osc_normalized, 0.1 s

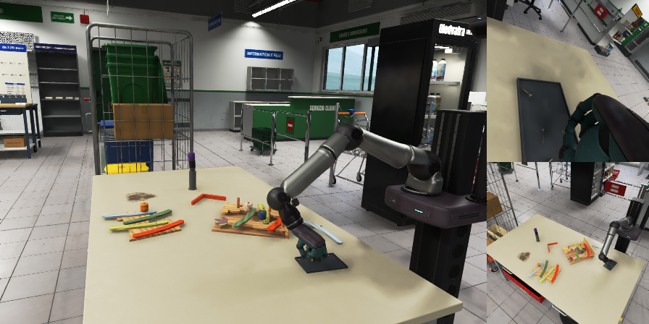R 587 71 17, -2 3 -100, -69 72 4, 0, tips 18 41 105, 19 54 106, 6 45 63, -10 43 56, -22 42 50. Base. Camera 1181 916 573, -37 -90 -22, -93 37 3

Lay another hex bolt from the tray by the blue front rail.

[0.000, -0.001, 0.006, -0.013, -0.003, 0.014, 1.00, 0.000, 0.000, 0.000, 0.000, 0.000, 0.000, 0.000, 0.000, 0.000, 0.000, 0.000, 0.000, 0.000, 0.000, 0.000, 0.000, 0.000, 0.000]
